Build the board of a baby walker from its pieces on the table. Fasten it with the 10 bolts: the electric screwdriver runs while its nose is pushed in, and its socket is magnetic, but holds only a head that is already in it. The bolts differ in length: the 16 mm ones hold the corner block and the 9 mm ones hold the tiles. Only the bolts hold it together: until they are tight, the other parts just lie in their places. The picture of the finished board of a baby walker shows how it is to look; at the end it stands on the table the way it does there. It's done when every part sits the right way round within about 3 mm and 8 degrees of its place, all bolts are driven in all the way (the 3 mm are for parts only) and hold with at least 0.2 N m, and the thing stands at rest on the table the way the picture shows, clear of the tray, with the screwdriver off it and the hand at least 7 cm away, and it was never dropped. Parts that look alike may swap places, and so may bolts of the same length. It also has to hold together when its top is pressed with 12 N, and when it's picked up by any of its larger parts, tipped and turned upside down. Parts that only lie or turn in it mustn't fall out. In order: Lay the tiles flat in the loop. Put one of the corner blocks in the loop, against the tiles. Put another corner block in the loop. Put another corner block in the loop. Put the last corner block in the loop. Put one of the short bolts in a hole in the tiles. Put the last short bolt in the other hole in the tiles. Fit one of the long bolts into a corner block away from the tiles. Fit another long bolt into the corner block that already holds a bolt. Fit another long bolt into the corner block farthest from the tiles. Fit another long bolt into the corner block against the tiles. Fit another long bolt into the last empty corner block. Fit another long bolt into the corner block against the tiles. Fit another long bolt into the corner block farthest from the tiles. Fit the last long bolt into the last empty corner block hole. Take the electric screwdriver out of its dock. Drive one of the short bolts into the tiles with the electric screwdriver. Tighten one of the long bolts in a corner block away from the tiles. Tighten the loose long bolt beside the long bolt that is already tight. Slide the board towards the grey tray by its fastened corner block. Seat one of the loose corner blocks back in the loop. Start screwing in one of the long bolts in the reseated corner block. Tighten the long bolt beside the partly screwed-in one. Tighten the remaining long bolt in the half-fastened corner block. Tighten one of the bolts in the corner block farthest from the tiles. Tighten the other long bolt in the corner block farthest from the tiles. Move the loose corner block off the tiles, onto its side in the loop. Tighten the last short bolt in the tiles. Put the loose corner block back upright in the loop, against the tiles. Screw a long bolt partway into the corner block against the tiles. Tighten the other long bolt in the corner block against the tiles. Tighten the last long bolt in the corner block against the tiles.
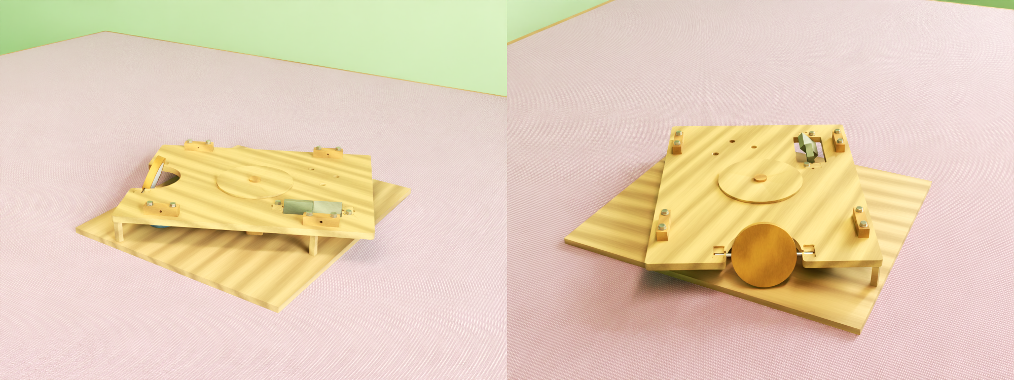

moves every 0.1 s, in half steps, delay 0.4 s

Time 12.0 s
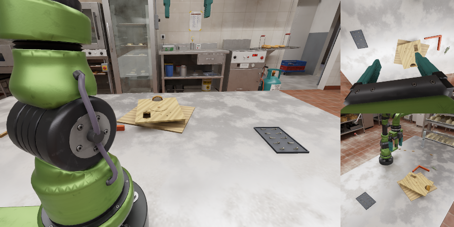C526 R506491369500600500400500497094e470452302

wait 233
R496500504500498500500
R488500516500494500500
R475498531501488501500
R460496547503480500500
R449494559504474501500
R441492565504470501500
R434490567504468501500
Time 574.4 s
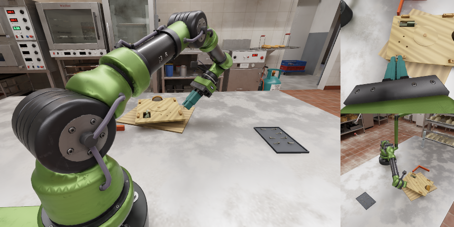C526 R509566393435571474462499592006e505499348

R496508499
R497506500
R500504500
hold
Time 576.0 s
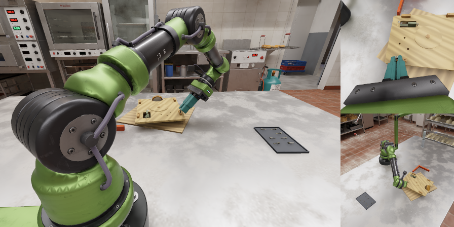C526 R506569392434571474462499592006e504498348

hold
hold
hold
R501498499
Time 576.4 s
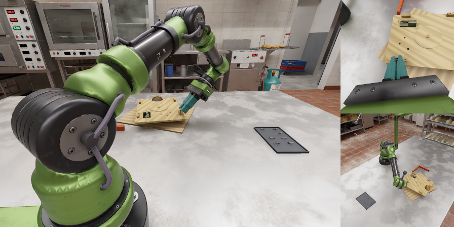C526 R506569392435571474462499592006e503497348

R500496500
hold
hold
hold
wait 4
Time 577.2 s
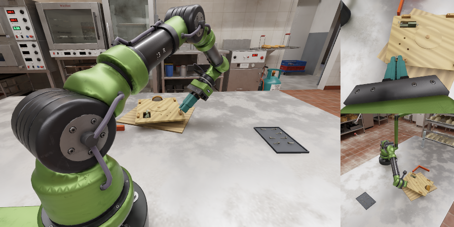C526 R506569392435571474462499592006e503497348

R501500499
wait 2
R499502499
hold
R501502499
R503504500
R503506500
R501506501
R500500500
hold
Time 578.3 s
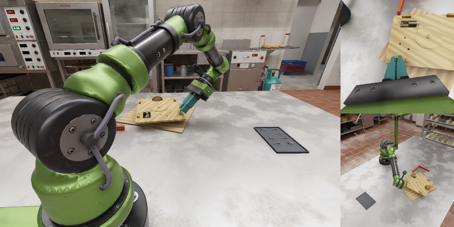C526 R506569392435571474462499592006e503497348

hold
hold
hold
hold
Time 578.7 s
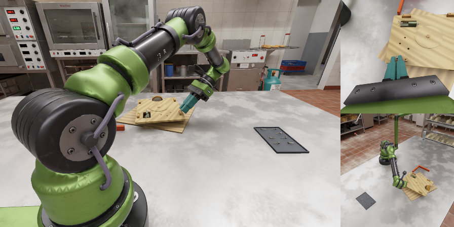C526 R506569392435571474462499592006e504497348

hold
hold
R499498499
hold
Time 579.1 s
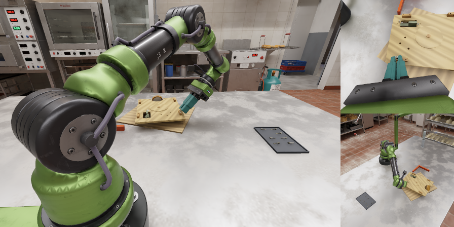C526 R506569392435571474462499592006e504497348

hold
hold
hold
hold
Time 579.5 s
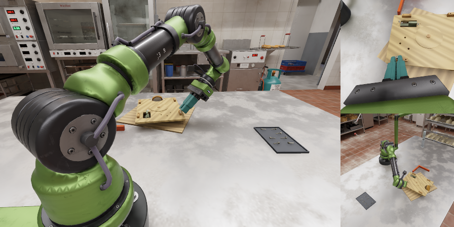C526 R506569392435571474462499592006e503497348

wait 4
R500500503
hold
R499502501
R500504500
R501504499
hold
R503502500
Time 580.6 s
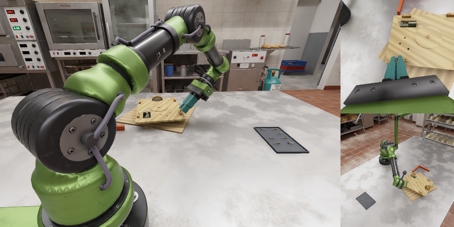C526 R506569392435571474462499592006e503497348

R501504501
hold
hold
hold
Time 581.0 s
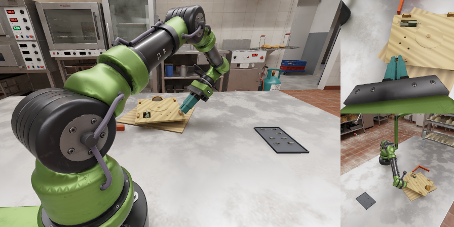C526 R506570392435571474462499592006e504497348

hold
hold
hold
R501502501500500500514
R501502501500500500505
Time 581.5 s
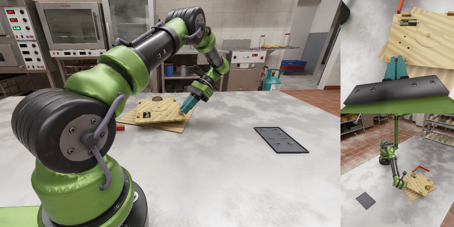C526 R506570392435571474462499592006e504498348

R500500500
hold
hold
hold
hold
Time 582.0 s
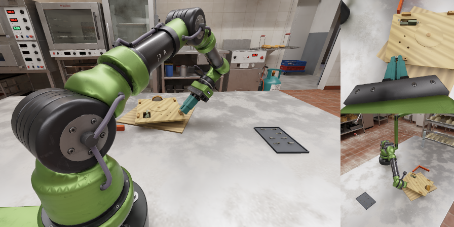C526 R507570392435571474462499592006e504498348

hold
hold
hold
hold
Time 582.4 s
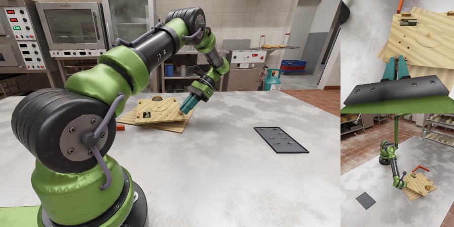C526 R507570392435571474462499592011e504498348

hold
hold
R500500500501500499500
R500500500504500493500
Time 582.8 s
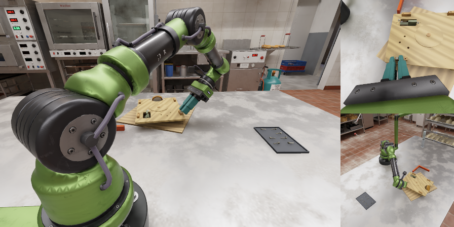C526 R507570392435571474462499592011e504498348

R500500500505500486500
R499498499507500477500
R497496497511502470500
R499496499514502467500
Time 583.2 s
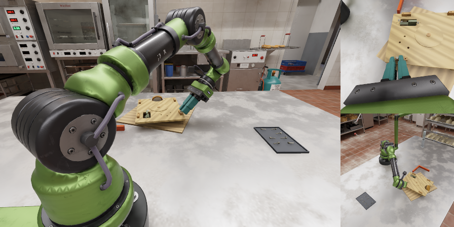C526 R507570392435571474462499592011e504498348

R500498500514500467500
R497498500514500467500
R497498500513500465500
R497498500513500465500
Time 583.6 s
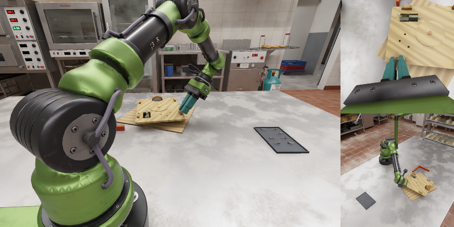C526 R506570392447582479462499592011e498488346

R499498501513500465500
R499498501514500467500
R499498501511500470500
R497498500509500476500
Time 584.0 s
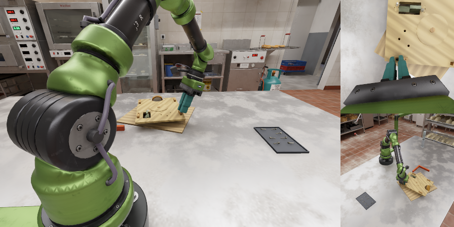C526 R506570392469594488462499593011e488476341

R500498500506500484500
hold
hold
hold
